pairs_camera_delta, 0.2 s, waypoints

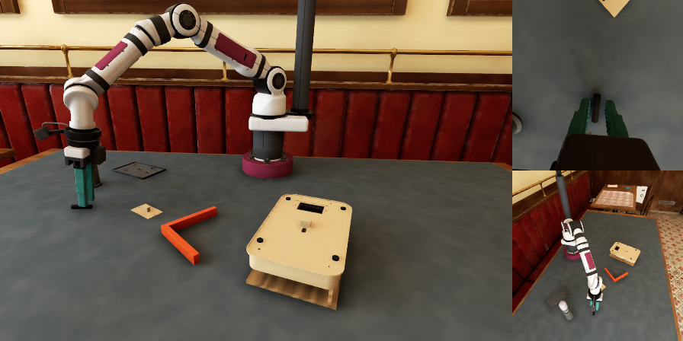R -407 68 672, -16 92 35, 3 36 -93, 20. Camera 334, 1 -94 -35

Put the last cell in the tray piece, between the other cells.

position x=-12 y=+6 z=+2 rotation rx=-0.2 ry=+1.0 rz=-4.0
